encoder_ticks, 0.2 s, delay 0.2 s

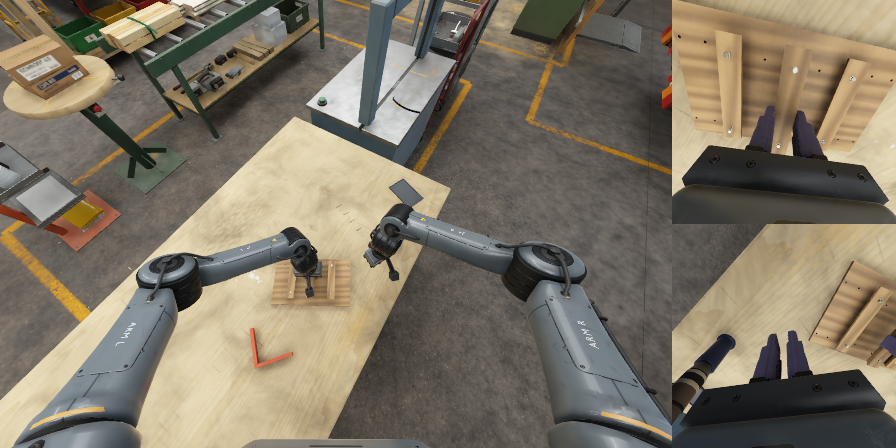R joints 64 27 -95 83 -70 -21 113, 456 -143 137, 0 0 -100, -50 87 0, 14. L joints 56 19 -98 74 -61 -25 139, 424 97 59, 0 -1 -100, 3 100 -1, 28. Torso joints 578. Base. Head 0 64. Camera 222 0 930, 44 0 -90, 0 -100 0
2774,2360,972,2995,1250,1808,3336,14,2689,2269,930,2891,1354,1767,3627,28,578,0,0,2048,2049,2777

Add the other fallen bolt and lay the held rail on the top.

2774,2360,972,2995,1250,1808,3336,14,2678,2261,925,2868,1371,1768,3611,18,578,0,0,2048,2050,2777
